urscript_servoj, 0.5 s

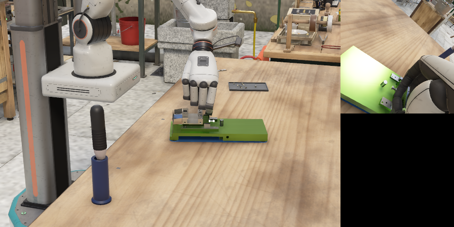R joints 21 22 110 -65 45 85, 580 -303 812, 0 0 -100, 21 -98 0, 0, tips 25 58 154, 27 74 156, 10 63 95, -14 58 85, -30 58 77. Torso joints 412. Base. Camera 951 -1918 1415, -27 90 -34, 96 29 0
servoj([0.3599, 0.3800, 1.9146, -1.1333, 0.7930, 1.4863])
rq_move(255)
set_thumb([0.025, 0.058, 0.154])
set_index([0.027, 0.074, 0.156])
set_middle([0.010, 0.063, 0.095])
set_ring([-0.014, 0.058, 0.085])
set_little([-0.030, 0.058, 0.077])
set_torso([0.412])
set_base([0.000, 0.000, 0.0000])

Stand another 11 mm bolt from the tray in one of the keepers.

servoj([0.3621, 0.3868, 1.9143, -1.1383, 0.7870, 1.4948])
set_thumb([0.026, 0.061, 0.152])
set_index([0.027, 0.072, 0.156])
set_middle([0.009, 0.063, 0.095])
set_ring([-0.015, 0.059, 0.084])
set_little([-0.030, 0.057, 0.077])
set_base([0.000, 0.000, 0.0004])
